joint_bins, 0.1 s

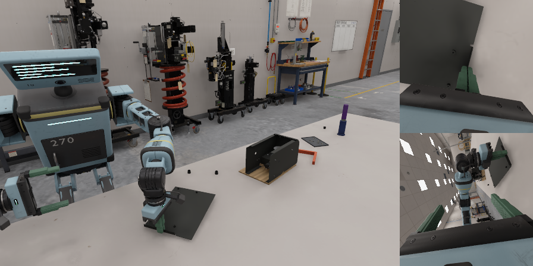R joints 99 41 -75 86 -15 47 -1, 574 -56 228, 1 100 0, -1 0 -100, 110. L joints 113 19 -96 49 -91 82 70, 663 214 19, -3 4 -100, 64 -76 -5, 1. Torso joints 361. Base. Camera 1345 35 624, -84 42 -35, 46 88 -4

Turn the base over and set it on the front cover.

128 128 128 128 128 128 128 255 129 134 130 137 128 124 131 1 128 128 128 128
